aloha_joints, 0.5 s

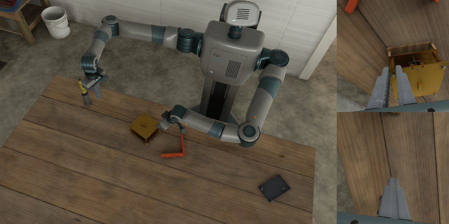R joints 102 89 -93 103 -88 98 -59, 443 -623 216, 0 0 -100, 95 -30 0, 0. L joints 78 -2 -92 95 85 -63 -15, 437 -263 96, -16 -43 -89, 93 -36 0, 14. Torso joints 670. Base. Camera 1239 27 1468, -54 -16 -82, -32 95 2
[1.364, -0.043, -1.604, 1.654, 1.480, -1.100, -0.267, 0.11, 1.772, 1.558, -1.631, 1.794, -1.538, 1.705, -1.031, 0.00, 0.670, 0.000, 0.000, 0.000]

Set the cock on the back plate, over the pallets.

[1.397, -0.046, -1.572, 1.665, 1.511, -1.129, -0.254, 0.11, 1.772, 1.558, -1.631, 1.794, -1.537, 1.705, -1.030, 0.00, 0.670, 0.000, 0.000, 0.000]
